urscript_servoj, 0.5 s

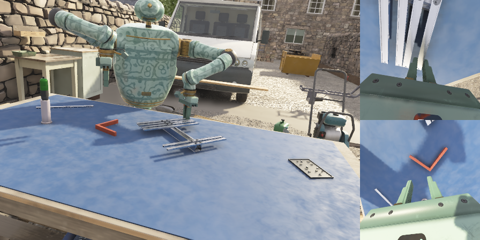R joints 130 47 -119 110 -101 91 -59, 481 -230 209, 1 0 -100, 100 -3 1, 38. L joints 99 40 -111 108 -122 81 -25, 467 176 40, 1 -1 -100, -95 -32 -1, 14. Torso joints 257. Base. Camera 1743 -206 457, -92 25 -31, 23 97 9
servoj([2.2696, 0.8120, -2.0811, 1.9210, -1.7668, 1.5926, -1.0217]) # right
rq_move(167) # right
servoj([1.7269, 0.6960, -1.9399, 1.8826, -2.1371, 1.4097, -0.4276]) # left
rq_move(223) # left
set_torso([0.257])
set_base([0.000, 0.000, 0.0000])

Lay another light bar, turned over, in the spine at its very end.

servoj([1.7240, 0.6994, -1.9361, 1.8803, -2.1280, 1.4063, -0.4348]) # left
rq_move(188) # left
set_base([0.000, 0.000, -0.0001])
